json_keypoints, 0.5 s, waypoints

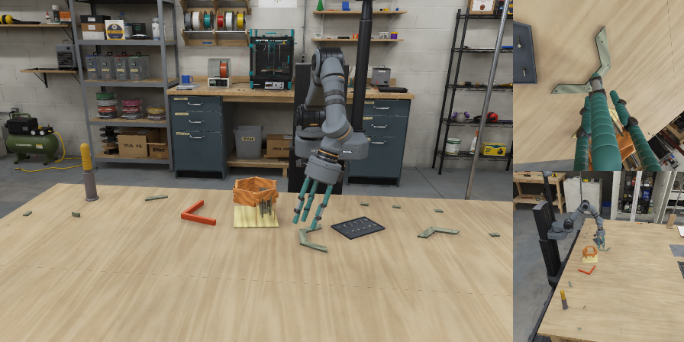R 593 -69 55, 17 -28 -94, 98 1 17, 49. Base. Camera 1678 -116 595, -94 -9 -33, -10 100 0
{"arm": {"points": [572.5, -34.7, 168.4, 558.7, -69.4, 49.1, 627.1, -68.3, 61.1]}, "base": [0.0, 0.0, 0.000]}

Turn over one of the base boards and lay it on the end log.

{"arm": {"points": [602.9, -67.7, 172.1, 588.8, -58.6, 48.3, 636.0, -108.5, 58.8]}}
